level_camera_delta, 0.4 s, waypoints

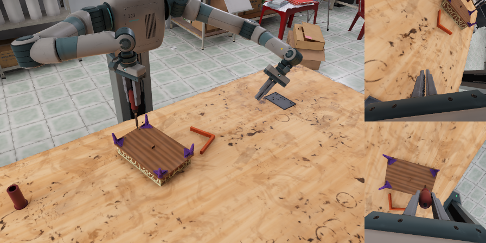R -198 663 989, 1 100 1, -80 0 60, 35. L 395 840 1278, -57 80 -17, -82 -54 20, 5. Base. Camera 1684, 0 62 79, 100 0 0

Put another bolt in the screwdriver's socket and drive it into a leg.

R433528479499499501465 L553496546534481485502 B500500500
